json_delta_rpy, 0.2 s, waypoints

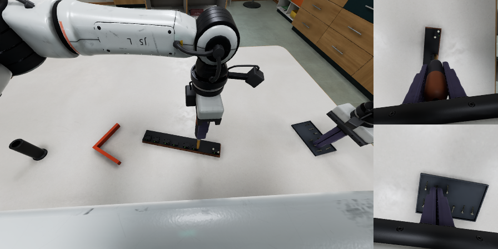R 362 -539 16, 0 0 -100, 98 22 0, 2. L 364 -57 162, 0 0 -100, -100 0 0, 32. Base. Camera 141 -4 523, 56 -3 -83, -5 -100 0

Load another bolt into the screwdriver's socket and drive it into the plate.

{"right": {"position": {"x": 2.2, "y": 21.6, "z": 22.8}, "rotation": {"roll": 0.0, "pitch": -0.1, "yaw": 0.0}, "grip": 0.00}, "left": {"position": {"x": -0.4, "y": 0.2, "z": -0.8}, "rotation": {"roll": 0.0, "pitch": 0.2, "yaw": 0.4}, "grip": 0.17}, "base": {"forward": 0.0, "left": -0.1, "turn_left": 0.0}}
